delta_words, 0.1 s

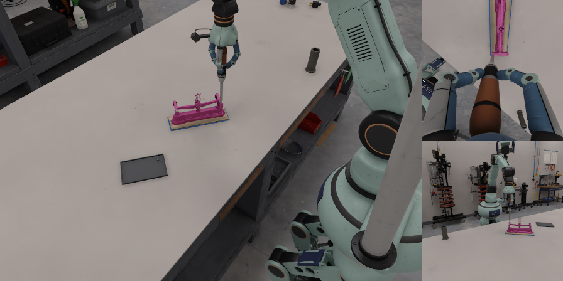R 35 599 910, 0 100 -3, 26 3 97, 22, tips 0 -25 144, 15 7 142, -14 7 142. Base. Camera 836, 0 73 69, 100 1 0

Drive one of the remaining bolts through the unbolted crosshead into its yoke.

R up 1 close 15t499528485i481485485m522482481 B500500500
